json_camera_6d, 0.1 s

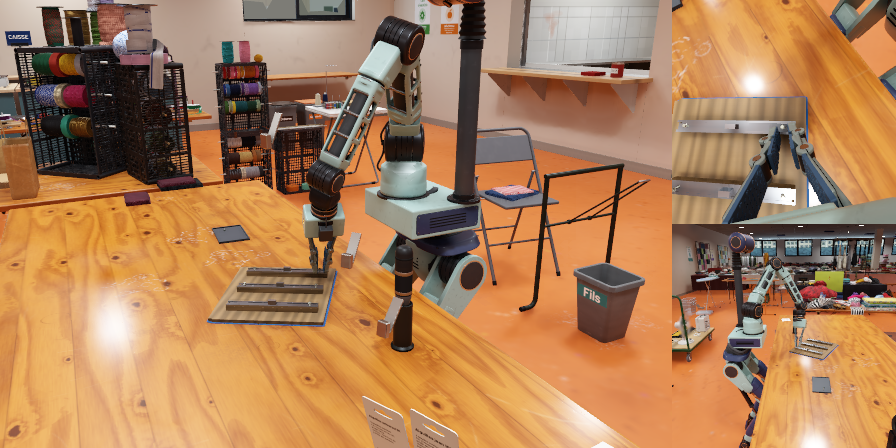R -40 105 1518, -6 75 66, 99 -6 16, 15. Base. Camera 620, -2 -95 -31
{"arm": {"position": [-0.040, 0.105, 1.518], "rotation": [-0.160, -0.661, 0.733, 0.985, -0.061, 0.160], "gripper": 0.015}, "base": [0.000, 0.000, 0.000]}

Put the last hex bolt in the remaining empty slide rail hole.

{"arm": {"position": [-0.040, 0.105, 1.518], "rotation": [-0.160, -0.661, 0.733, 0.985, -0.061, 0.160], "gripper": 0.020}, "base": [0.000, 0.000, 0.000]}
